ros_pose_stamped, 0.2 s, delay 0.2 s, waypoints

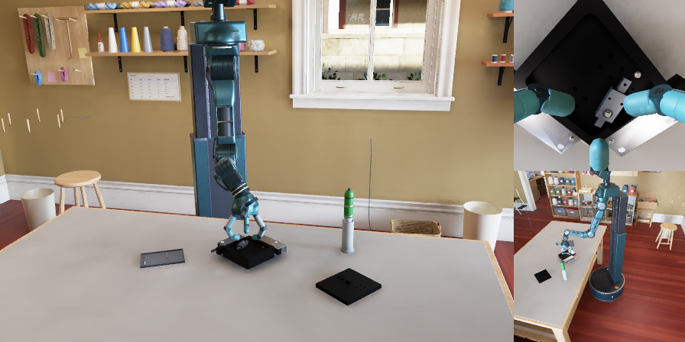R 503 -30 834, -1 0 -100, -71 -70 0, 49, tips 0 -33 137, 29 16 137, -28 16 137. Base. Camera 1959 -369 1548, -92 24 -30, 26 96 -3
pose: {position: {x: 0.5031, y: -0.0302, z: 0.8337}, orientation: {x: 0.922, y: -0.387, z: -0.003, w: 0.000}}
gripper: {position: 0.0493}
thumb: {thumb_x: 0.0000, thumb_y: -0.0330, thumb_z: 0.1374}
index: {index_x: 0.0285, index_y: 0.0165, index_z: 0.1373}
middle: {middle_x: -0.0285, middle_y: 0.0164, middle_z: 0.1375}
base: {forward: 0.0000, left: 0.0000, turn_left: 0.000}

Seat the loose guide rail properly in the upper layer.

pose: {position: {x: 0.5033, y: -0.0301, z: 0.8295}, orientation: {x: 0.921, y: -0.390, z: -0.002, w: 0.000}}
gripper: {position: 0.0495}
thumb: {thumb_x: 0.0000, thumb_y: -0.0332, thumb_z: 0.1375}
index: {index_x: 0.0279, index_y: 0.0164, index_z: 0.1369}
middle: {middle_x: -0.0286, middle_y: 0.0168, middle_z: 0.1376}
